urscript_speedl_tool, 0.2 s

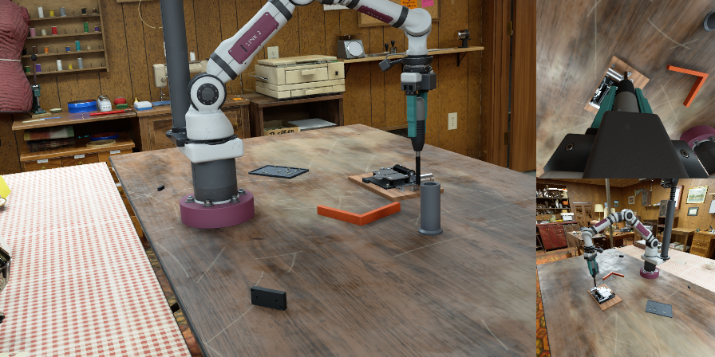R 332 292 1505, -1 100 1, -68 0 -73, 33. Camera 450, -2 25 97, 100 7 0

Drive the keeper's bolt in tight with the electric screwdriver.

speedl(in_tool([-0.019, 0.012, -0.005, 0.00, 0.00, 0.00]), a=5)
rq_move(182)
